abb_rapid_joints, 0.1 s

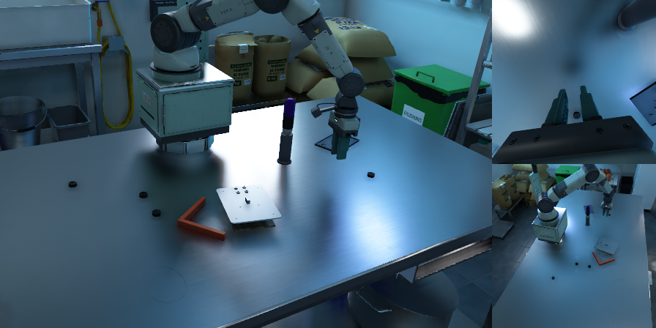R joints -27 58 19 88 -26 39 -19, 421 315 88, 0 0 -100, -98 21 0, 26. Camera 1450 -645 749, -75 47 -46, 50 86 6
MoveAbsJ [-26.9,58.2,19.2,87.6,-26.4,39.0,-19.4], vmax, fine, tool0;
g_MoveTo 25.6;

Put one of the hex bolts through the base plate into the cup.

MoveAbsJ [-32.5,58.3,16.9,86.0,-23.0,39.4,-8.7], vmax, fine, tool0;
